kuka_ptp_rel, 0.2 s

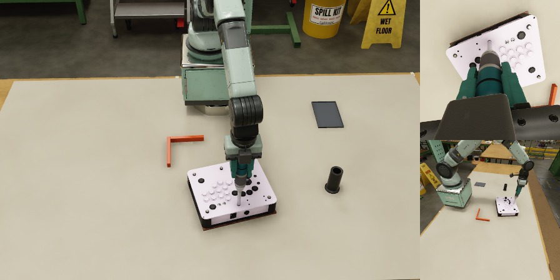R joints -6 47 3 81 -3 52 6, 564 48 207, 0 0 -100, 6 -100 0, 33. Camera 1419 -57 1168, -71 2 -70, 2 100 0

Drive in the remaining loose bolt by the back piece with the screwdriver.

PTP_REL {A1 0.01, A2 -0.72, A3 0.03, A4 -0.11, A5 0.04, A6 0.81, A7 -0.02}
GRIP(0.0)
